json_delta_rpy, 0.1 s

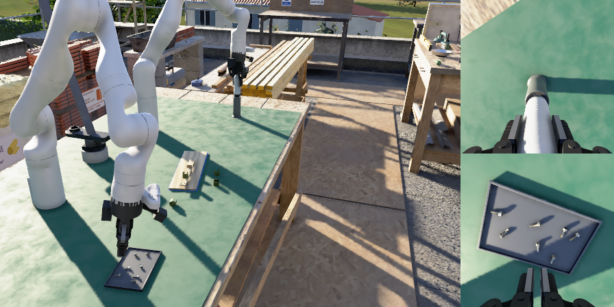R 461 -536 74, -16 -8 -98, 47 -88 0, 7. L 385 661 185, 0 0 -100, 86 -50 0, 32. Camera 958 -1223 702, -28 86 -42, 95 31 1

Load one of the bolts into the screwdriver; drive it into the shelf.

{"right": {"position": {"x": 1.1, "y": 0.3, "z": -7.5}, "grip": 0.10}, "left": {"grip": 0.00}}
